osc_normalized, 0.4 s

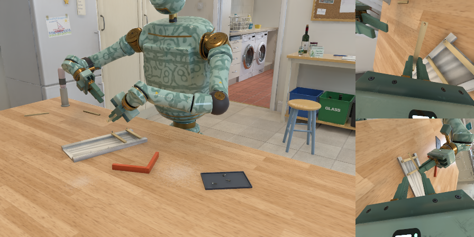R 464 -120 920, -4 80 -59, 35 57 75, 34. L 490 -17 857, -2 -78 -63, -19 62 -76, 11. Base. Camera 1313 918 1286, -76 -56 -33, -59 80 1

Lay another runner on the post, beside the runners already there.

[0.060, 0.205, -0.051, 0.449, 0.458, -0.248, 0.27, 0.025, 0.097, 0.050, -0.408, 0.473, 0.275, 1.00, 0.000, 0.000, 0.000]
